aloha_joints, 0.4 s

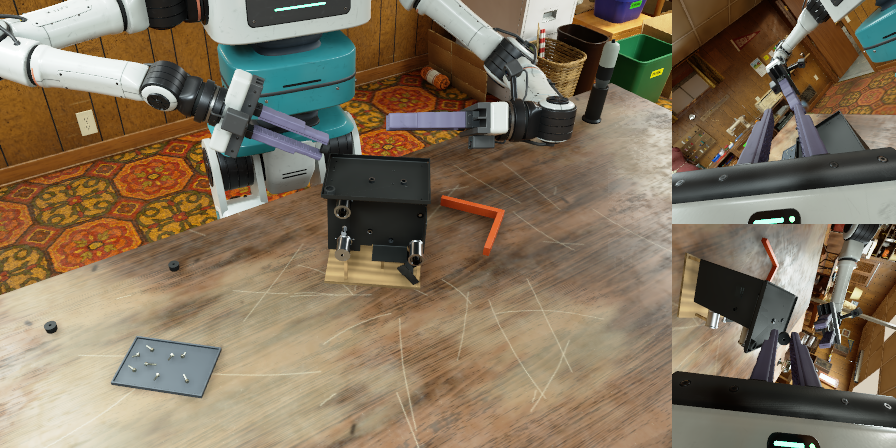R joints 86 74 -96 134 -79 18 -120, 411 -66 257, 36 84 -41, 1 43 90, 19. L joints 53 34 -46 74 145 -85 -114, 459 49 300, -35 -94 0, -78 28 -55, 32. Torso joints 345. Base. Camera 1245 -359 798, -73 28 -63, 37 93 -1
[0.930, 0.592, -0.804, 1.284, 2.522, -1.487, -1.996, 0.25, 1.502, 1.284, -1.683, 2.333, -1.379, 0.322, -2.091, 0.15, 0.345, 0.000, 0.000, 0.000]

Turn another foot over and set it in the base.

[0.931, 0.593, -0.804, 1.285, 2.523, -1.486, -1.996, 0.25, 1.084, 1.105, -1.348, 2.222, -1.035, 0.143, -2.623, 0.00, 0.345, 0.000, 0.000, 0.000]
